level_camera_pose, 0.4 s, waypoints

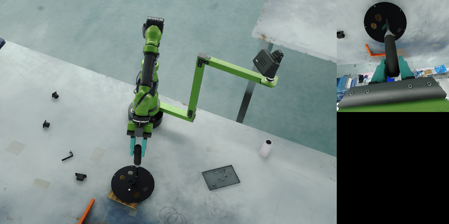R 0 1409 1015, -4 81 -59, 100 -2 -10, 33. Camera 2383, 6 75 66, 100 -9 0
R500852504496581441600498490033

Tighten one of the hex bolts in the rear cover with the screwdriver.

R500853504496581441600498490000
